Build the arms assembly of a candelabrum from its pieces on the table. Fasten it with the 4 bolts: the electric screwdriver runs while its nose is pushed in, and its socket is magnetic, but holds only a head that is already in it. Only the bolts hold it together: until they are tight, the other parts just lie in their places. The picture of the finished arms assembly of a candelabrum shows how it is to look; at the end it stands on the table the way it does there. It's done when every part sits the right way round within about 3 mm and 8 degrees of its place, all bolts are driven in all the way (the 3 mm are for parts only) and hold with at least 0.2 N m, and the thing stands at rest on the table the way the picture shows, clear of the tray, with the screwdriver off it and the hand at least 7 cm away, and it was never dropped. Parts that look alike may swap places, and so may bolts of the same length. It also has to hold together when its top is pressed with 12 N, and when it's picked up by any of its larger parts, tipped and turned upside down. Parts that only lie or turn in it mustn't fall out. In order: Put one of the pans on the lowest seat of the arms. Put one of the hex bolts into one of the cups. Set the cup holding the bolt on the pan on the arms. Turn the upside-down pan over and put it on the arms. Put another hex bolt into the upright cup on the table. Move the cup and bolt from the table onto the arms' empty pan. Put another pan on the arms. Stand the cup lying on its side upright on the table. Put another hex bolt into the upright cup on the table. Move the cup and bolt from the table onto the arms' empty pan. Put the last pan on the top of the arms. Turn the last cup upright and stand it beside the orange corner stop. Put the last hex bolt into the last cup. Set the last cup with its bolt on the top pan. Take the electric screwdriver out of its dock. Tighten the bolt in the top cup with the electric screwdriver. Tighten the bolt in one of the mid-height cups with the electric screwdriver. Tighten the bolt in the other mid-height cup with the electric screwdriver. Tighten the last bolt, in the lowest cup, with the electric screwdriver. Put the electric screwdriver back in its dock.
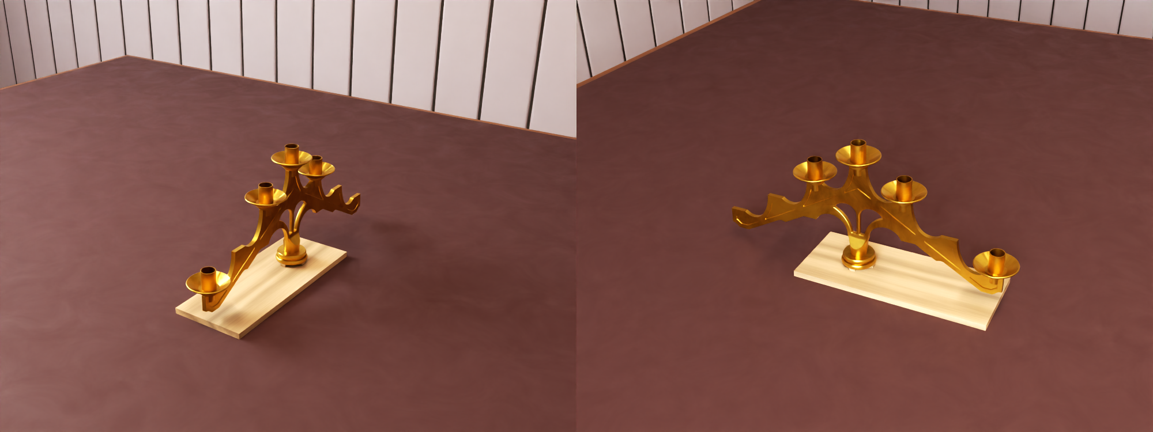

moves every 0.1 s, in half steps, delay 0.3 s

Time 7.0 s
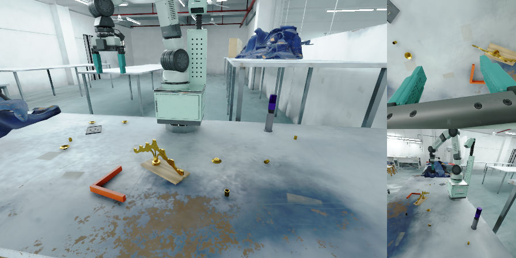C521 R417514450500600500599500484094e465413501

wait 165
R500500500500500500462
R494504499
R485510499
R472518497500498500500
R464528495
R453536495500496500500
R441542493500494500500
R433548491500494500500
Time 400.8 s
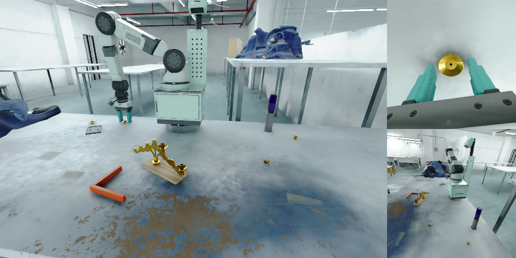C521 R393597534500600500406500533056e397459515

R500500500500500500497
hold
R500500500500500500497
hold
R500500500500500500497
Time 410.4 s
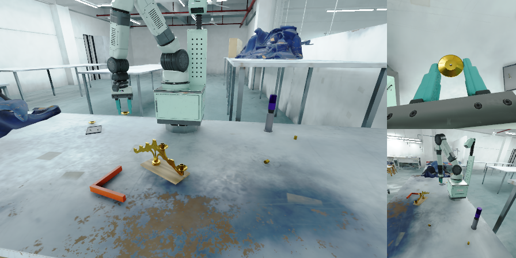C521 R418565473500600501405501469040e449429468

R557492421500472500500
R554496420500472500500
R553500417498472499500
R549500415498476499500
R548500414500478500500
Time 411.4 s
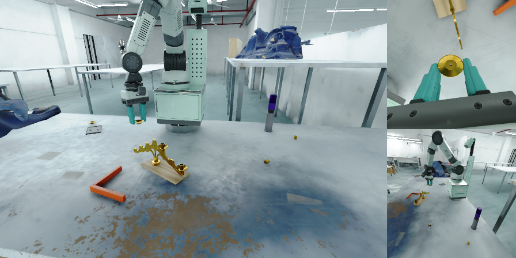C521 R447562429500600501431501427040e481434453

R514512476498496499500
R506512487498496499500
R502510496
R503510499
R500508500
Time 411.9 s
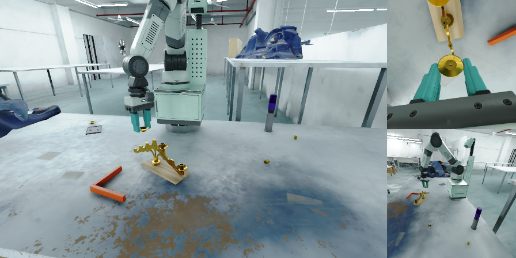C521 R453565418500600500437501422040e485439449

R500504500
hold
hold
hold
hold
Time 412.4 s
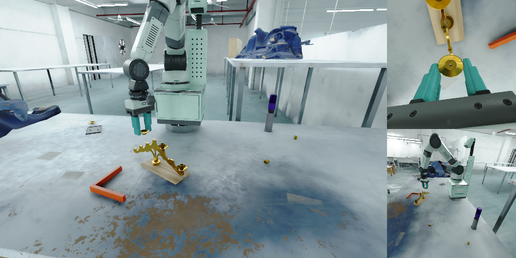C521 R453567417500600500438501422040e484440448

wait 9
R502506496500502500500
R505514494
R511520492500504500500
R512524490500506500500
R508524493500506500500
R504518497
R500512500
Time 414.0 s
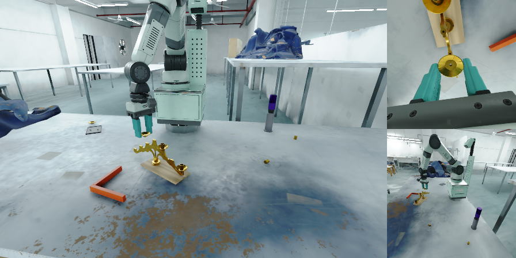C521 R455571416500600500436501423040e485443445

R500508500
hold
hold
hold
hold
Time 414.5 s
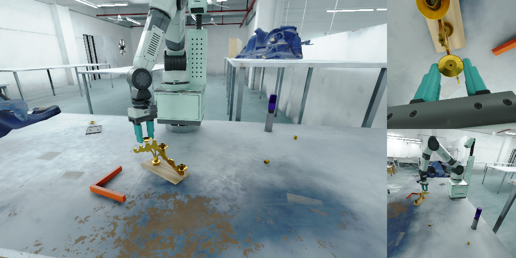C521 R455575415500600500434501425040e484445443

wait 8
R500500500500504500500
R500500500500514500500
R502502501500518500500
hold
R500502500
hold
R500502500
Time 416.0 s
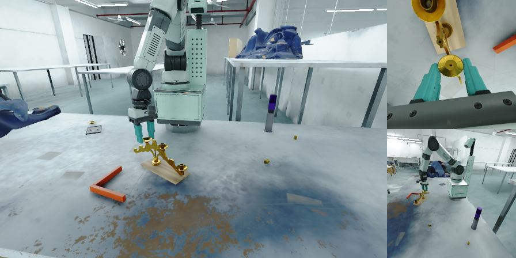C521 R456575415501600500428501431040e485445443

hold
R500502500
R500504500
hold
R500502500
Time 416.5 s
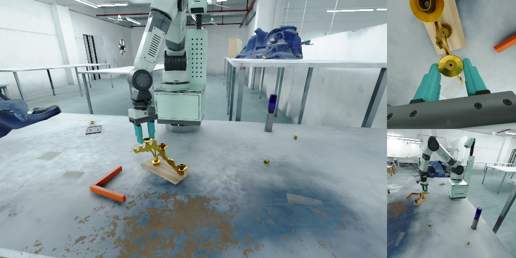C521 R456575415500600500428501431040e485446443

R500500500
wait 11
R500500500500500500508
hold
hold
hold
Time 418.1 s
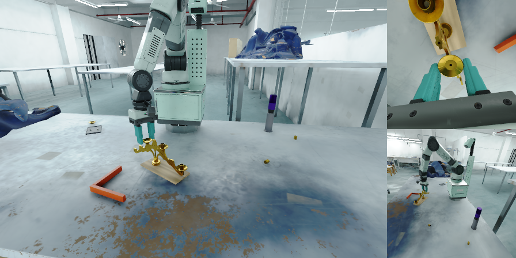C521 R456576415500600500428501431040e485446442

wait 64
R500498500
R502490501
R504478502
R506468501500498500500
R513462504500494500500
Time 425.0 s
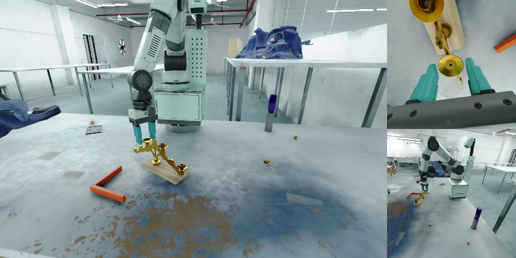C521 R456575415500600500428501431048e485445443

R536466513500490500500
R559472521500486500497
R578478528500480500500
R590482530500476500500
R599486530502472501497
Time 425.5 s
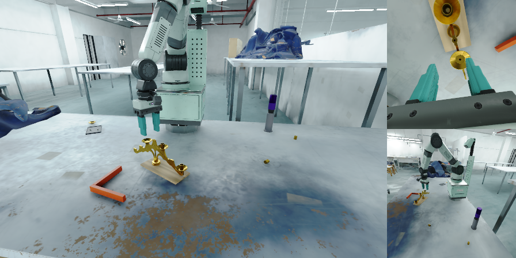C521 R464566418500600500433500426048e492438451

R598488527502470501500
R600490523500468500497
R596494519500466500500
R599496516501464498497
R597498515501464498500
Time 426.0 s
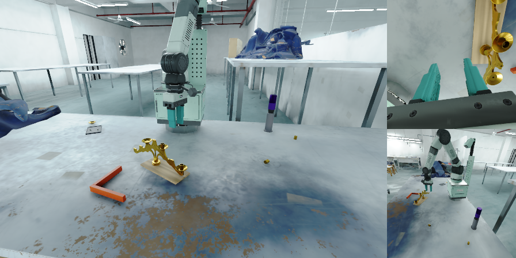C521 R490562426500600500455500411039e505432463

R600504510500464500497
R599510503500462500500
R596512497500462500497
R593514493500462500500
R591518488501464498497
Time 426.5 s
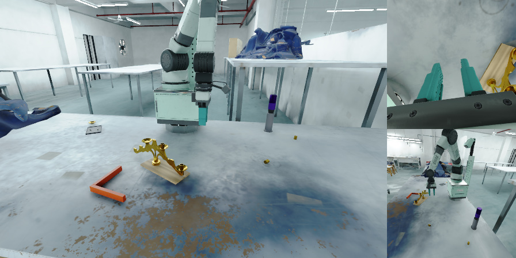C521 R517562429499600500489500401033e518433470

R597522486501464498500
R597524481500466500500
R597528477498466499500
R592532472498468499500
R588532472500470500500
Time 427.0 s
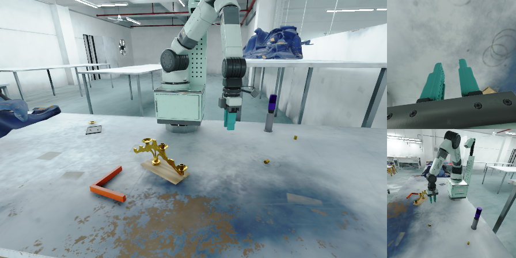C521 R544568426499600501524501403027e531442471

R581532471501472498503
R573532470499476497500
R565530472498482499500
R555526479500488500497
R542524483501490498500
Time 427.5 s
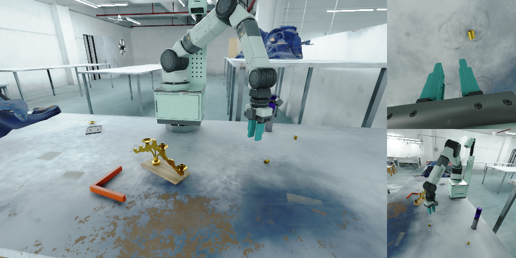C521 R567577418499600500550501413030e542458466

R529522488499492497500
R517518493498496499500
R508514497
R503512499
R500508500
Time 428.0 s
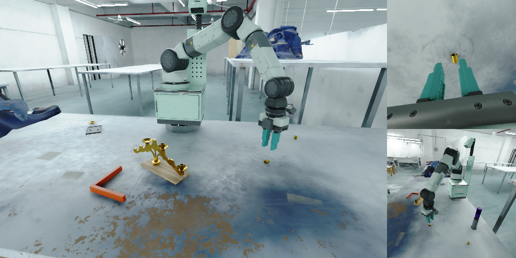C521 R577583414500600500557500418027e546468464

R501504498500500500503
hold
R500500500
R500498500500500500497
hold
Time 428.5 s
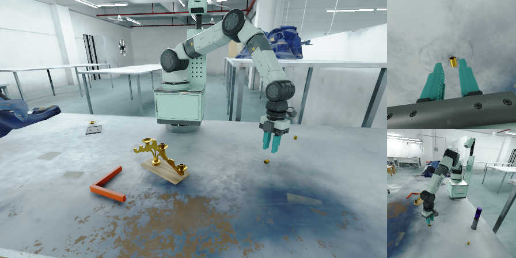C521 R578585413499600500557501418030e547470463

R500500500
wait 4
R500500500500500500503
hold
hold
R500500500500500500497
hold
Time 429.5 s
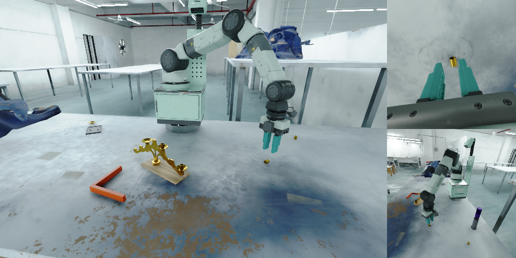C521 R578585414499600500557501418027e547470463

hold
hold
hold
hold
hold
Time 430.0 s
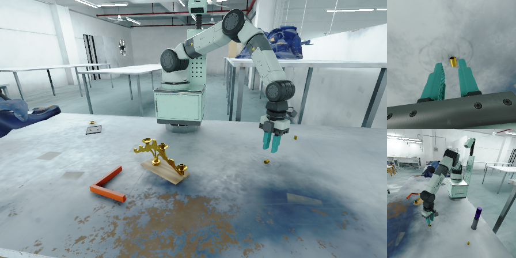C521 R578585414499600500557501418026e547470463

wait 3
R500498500497500501500
R503498499496500504500
R503498499493500510500
R502498501492500512500
R503496504490500515500
R503496504488500519500
R504496502485498521500
R504494500483498525500
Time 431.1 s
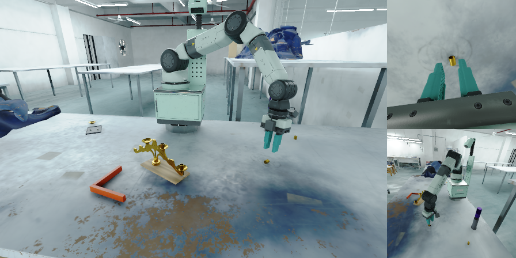C521 R578584414492600495557500418026e552472470

R506498501482500527500
R504502502479500528500
R500504500480500526500
R500502500484500523500
R500504500486498520500
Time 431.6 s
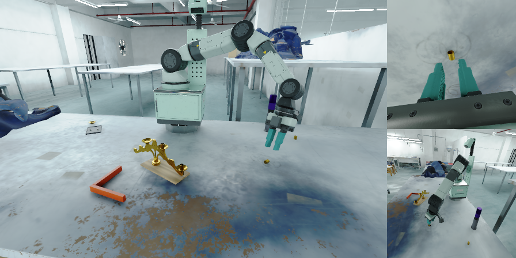C521 R579583414470593480557500418026e561482482

R500504500487498518500
R500504500490500515500
R500504500492500512500
R500508500
R500512500
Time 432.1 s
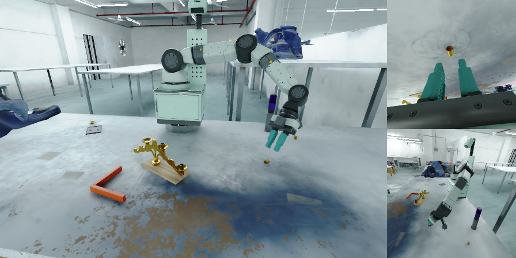C521 R580584414453582467558500418026e565493489

R500512500
R502510501
hold
hold
hold
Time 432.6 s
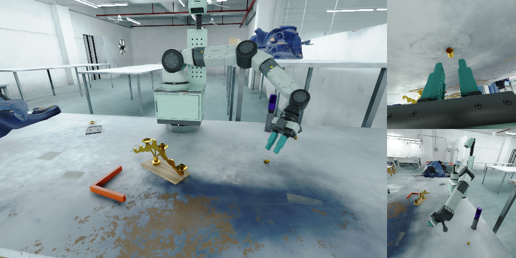C521 R580586414450579464558500419026e566497489

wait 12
R499502497
R494508495
R488516492
R484524492
R484526492
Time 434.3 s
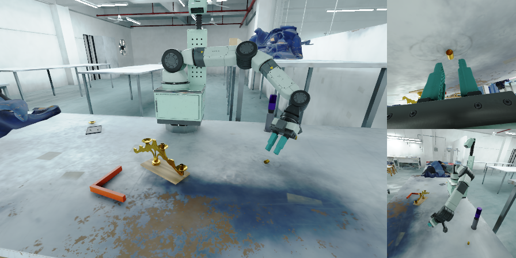C521 R579588414450579464558500419026e566497488

R488524492
R494520495
R496516498
R498510499
R500506500
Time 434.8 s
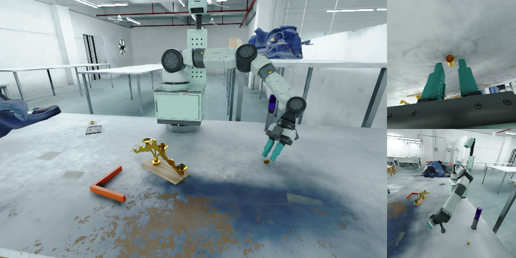C521 R576594411450579464558500419026e565501486

R500504500
hold
R500500500499500502497
R500500500499500502496
R500500500500500500508
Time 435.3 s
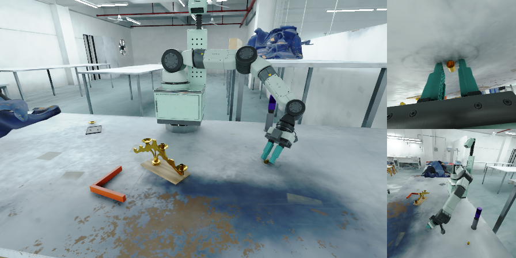C521 R576596411450579464558500419026e565502486

R500500500500500500497
hold
hold
R500500500500500500497
hold
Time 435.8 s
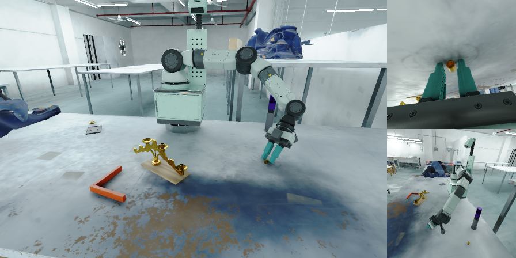C521 R576596411449579464558500418019e565503486

R500500500500500500497
hold
R498500499500500500497
hold
R500500500
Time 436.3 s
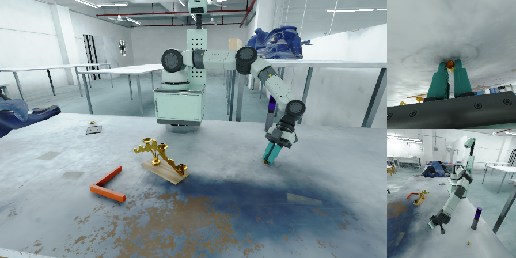C521 R576596411450579464558500419014e565503486

hold
hold
hold
hold
Re496492487
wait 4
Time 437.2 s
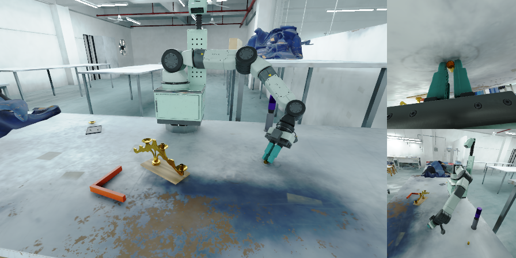C521 R575596411449578464558500418014e565502485

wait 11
R500492500
R502482501
R493474496501500498500
R477470493504500497500
R463468488504500496500
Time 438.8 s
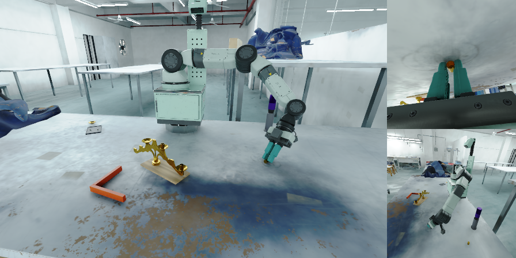C521 R576594411450579464558500419014e565500485

R452466485504498493500
R440460481506496492500
R430456478507496490500
R423454475509498487500
R420454473512496486500
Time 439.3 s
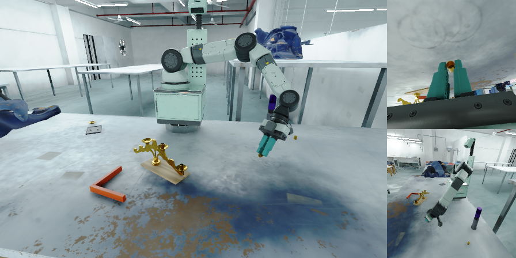C521 R565585408455583467559500420014e562484484

R421454474512494486500
R419452475512496486500
R420456480513496487500
R419458479514494485500
R416464480515494483500
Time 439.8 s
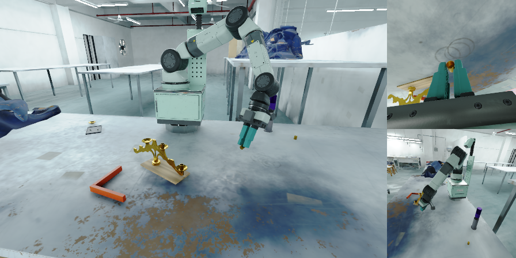C521 R543572401467591474563500422014e548461472

R411470480515494483500
R403480485515494483500
R398492489515494483500
R403498494515494483500
R406502495518494482500
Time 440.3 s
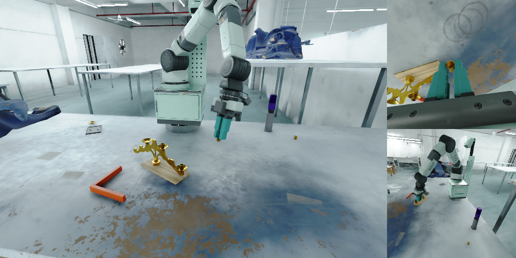C521 R519563396483598485567500426014e521445458

R408502496518494482500
R410502497518494482500
R406500500518494482500
R406498504518494482500
R404498508517494484500
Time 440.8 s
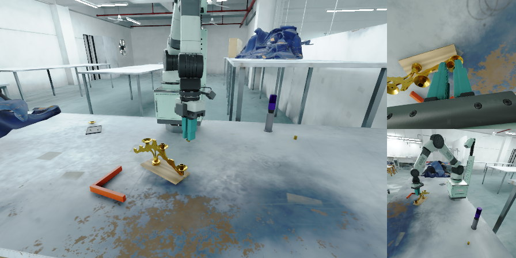C521 R493563395501600501572500430014e491442447

R407500511519494485500
R408506514520494483500
R403510514519494485500
R403520514518494487500
R409530517518494487500
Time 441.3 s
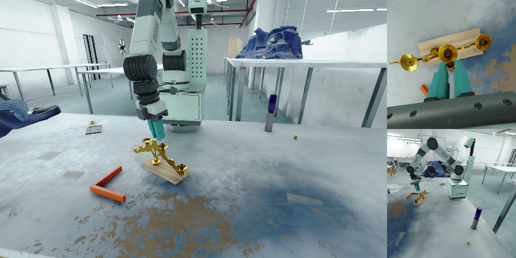C521 R467563397516597518576500435014e467447442

R414540520516494486500
R418546521515494488500
R421550523514496489500
R425552525514496489500
R429550525513496491500
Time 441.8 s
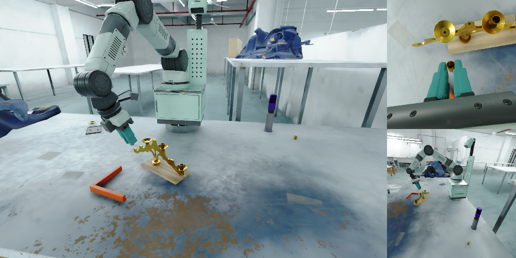C521 R442572402527590535579499439014e448463437

R434548520513496493500
R441544515510496494500
R447542516507496495500
R460538513504498496500
R473532509504500497500
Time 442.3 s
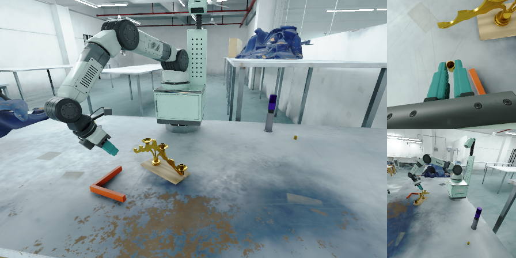C521 R423585408533582546581500442014e435485435

R484524505503500499500
R490518502
R496512500
R498510499
hold
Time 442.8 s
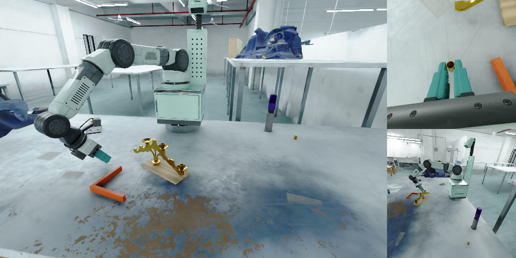C521 R416593410535580549582499443014e431496435

R501504498
hold
R500500500
hold
hold
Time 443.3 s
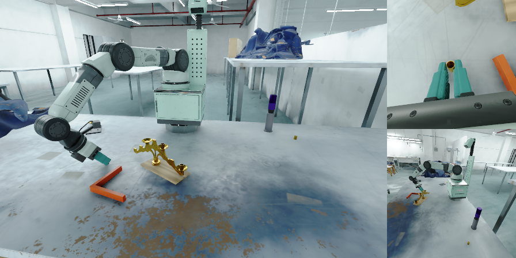C521 R416595410535580549582499443014e431498435

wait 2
R497500501
R496502503
hold
R500502500
R500502500
R500502500
R500502500
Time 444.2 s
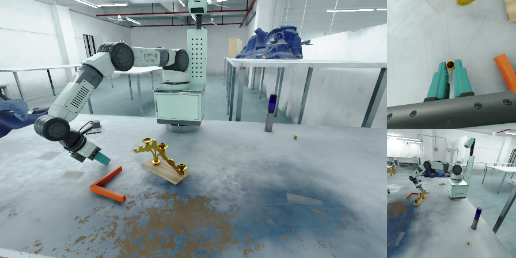C521 R416595410535580549582500443014e430498435

R500502500
R500500500
hold
hold
hold
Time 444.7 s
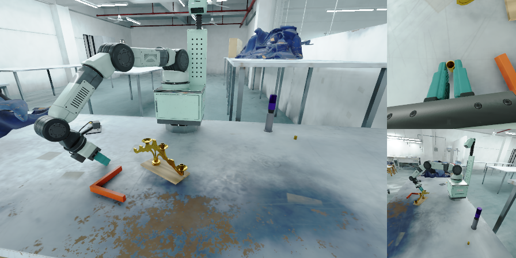C521 R415595410535580549582500443014e430499435

hold
hold
hold
hold
hold
R500500500500500500512
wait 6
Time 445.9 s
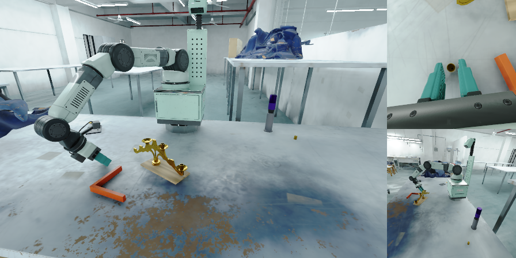C521 R415595410535580549582500443026e430499435

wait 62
R499490497
R496478496
R487474507496496503500
R477476524493490505500
R470476538490486506500
R466476546487482507497
R461474552485478508508
R458474553482476509500
